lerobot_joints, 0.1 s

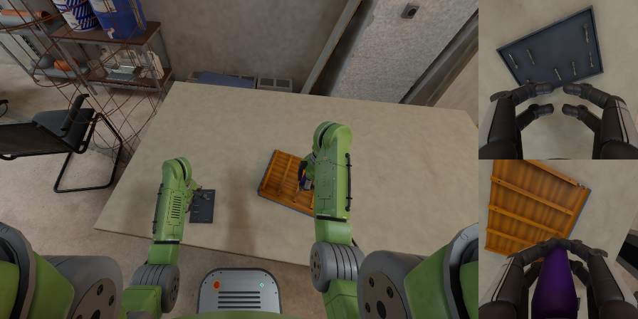R joints 8 -30 80 61 124 143 -64, 442 -246 921, -1 0 -100, -100 0 1, 0, tips 20 -7 144, 18 7 145, -18 12 145, -18 -18 146. L joints 0 -18 36 83 135 124 113, 424 203 789, 1 3 -100, -92 39 0, 11, tips 18 14 130, 18 -14 130, -18 -14 130, -18 14 130. Torso joints 743. Base. Head 0 56. Camera 104 0 1577, 56 0 -83, 0 -100 0
{"right_j1.pos": 7.6, "right_j2.pos": -30.3, "right_j3.pos": 79.6, "right_j4.pos": 60.9, "right_j5.pos": 123.5, "right_j6.pos": 143.1, "right_j7.pos": -63.9, "right_grip.pos": 0, "right_thumb_x.pos": 20.3, "right_thumb_y.pos": -7.4, "right_thumb_z.pos": 143.5, "right_index_x.pos": 18.4, "right_index_y.pos": 7.5, "right_index_z.pos": 144.7, "right_middle_x.pos": -18.4, "right_middle_y.pos": 12.2, "right_middle_z.pos": 145.3, "right_ring_x.pos": -18.4, "right_ring_y.pos": -17.7, "right_ring_z.pos": 146.1, "left_j1.pos": -0.3, "left_j2.pos": -18.0, "left_j3.pos": 35.5, "left_j4.pos": 83.2, "left_j5.pos": 134.8, "left_j6.pos": 124.3, "left_j7.pos": 113.5, "left_grip.pos": 9, "left_thumb_x.pos": 18.5, "left_thumb_y.pos": 13.6, "left_thumb_z.pos": 130.1, "left_index_x.pos": 18.4, "left_index_y.pos": -13.9, "left_index_z.pos": 130.3, "left_middle_x.pos": -18.4, "left_middle_y.pos": -13.8, "left_middle_z.pos": 130.4, "left_ring_x.pos": -18.4, "left_ring_y.pos": 13.8, "left_ring_z.pos": 130.5, "t1.pos": 742.8, "forward.pos": 0.0, "left.pos": 0.0, "turn_left.pos": 0.0, "pan.pos": 0.0, "tilt.pos": 56.0}

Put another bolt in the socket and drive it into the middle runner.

{"right_j1.pos": 7.7, "right_j2.pos": -30.3, "right_j3.pos": 79.4, "right_j4.pos": 61.1, "right_j5.pos": 123.7, "right_j6.pos": 142.9, "right_j7.pos": -63.7, "right_grip.pos": 0, "right_thumb_x.pos": 18.4, "right_thumb_y.pos": 4.1, "right_thumb_z.pos": 137.0, "right_index_x.pos": 18.4, "right_index_y.pos": -15.2, "right_index_z.pos": 131.7, "right_middle_x.pos": -18.4, "right_middle_y.pos": -12.3, "right_middle_z.pos": 132.3, "right_ring_x.pos": -18.4, "right_ring_y.pos": 10.1, "right_ring_z.pos": 132.9, "left_j1.pos": -0.3, "left_j2.pos": -18.0, "left_j3.pos": 35.5, "left_j4.pos": 83.2, "left_j5.pos": 134.8, "left_j6.pos": 124.2, "left_j7.pos": 113.5, "left_grip.pos": 9, "left_thumb_x.pos": 18.5, "left_thumb_y.pos": 13.7, "left_thumb_z.pos": 130.1, "left_index_x.pos": 18.4, "left_index_y.pos": -14.0, "left_index_z.pos": 130.1, "left_middle_x.pos": -18.4, "left_middle_y.pos": -13.9, "left_middle_z.pos": 130.4, "left_ring_x.pos": -18.4, "left_ring_y.pos": 13.9, "left_ring_z.pos": 130.4, "t1.pos": 743.0, "forward.pos": -0.1, "left.pos": -0.1, "turn_left.pos": 0.0, "pan.pos": 0.0, "tilt.pos": 56.0}
